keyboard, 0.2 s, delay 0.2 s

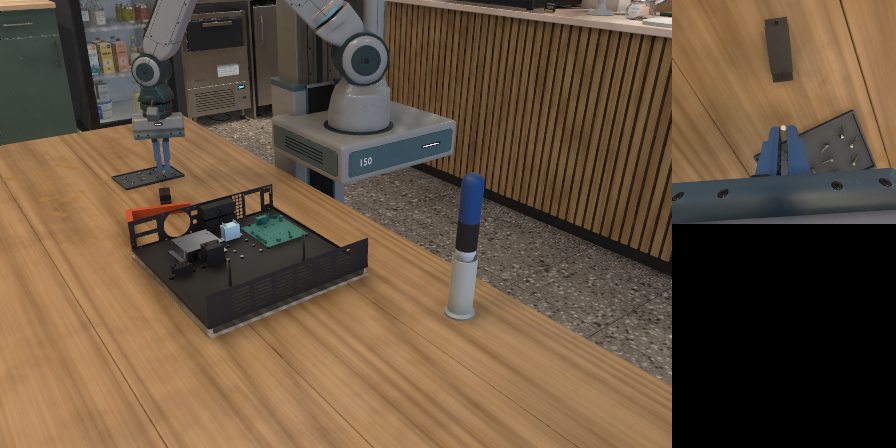R -404 496 1341, 0 100 -4, -96 -1 -27, 6. Base. Camera 1304, 0 43 90, 100 0 0

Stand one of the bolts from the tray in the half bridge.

> d2 f3 s14 k8 q1 l2 x6
